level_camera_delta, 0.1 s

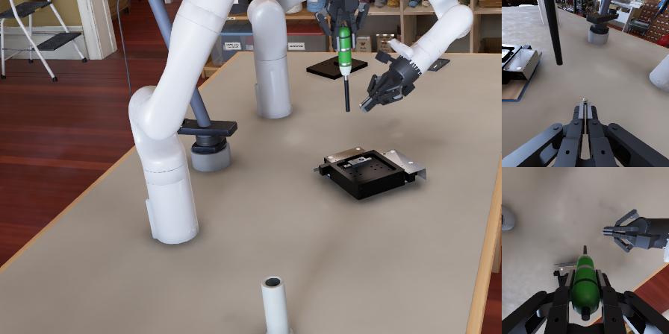R 157 571 1785, 0 100 0, 95 1 33, 31. L 217 773 1859, -80 53 -27, -37 -9 92, 2. Camera 851, -5 44 90, 99 12 0

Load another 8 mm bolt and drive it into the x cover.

R498513506500500500469 L474513459489503510498
